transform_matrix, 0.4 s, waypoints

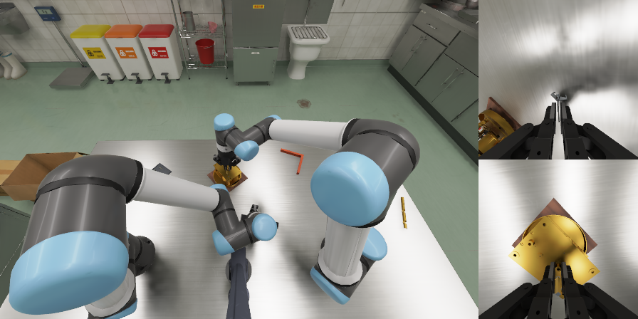R 426 46 111, -1 0 -100, -11 -99 0, 9. L 198 -55 32, 41 9 -91, -90 20 -38, 6. Camera -86 -1 856, 60 -1 -80, -2 -100 0
right matrix: 0.994 -0.108 -0.011 0.426 -0.108 -0.994 -0.003 0.046 -0.011 0.004 -1.000 0.111; gripper: 0.009
left matrix: -0.149 -0.901 0.407 0.198 -0.975 0.202 0.090 -0.055 -0.164 -0.384 -0.909 0.032; gripper: 0.006

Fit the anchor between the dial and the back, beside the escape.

right gripper: 0.000
left matrix: -0.151 -0.901 0.407 0.200 -0.975 0.204 0.091 -0.056 -0.165 -0.383 -0.909 0.028; gripper: 0.008
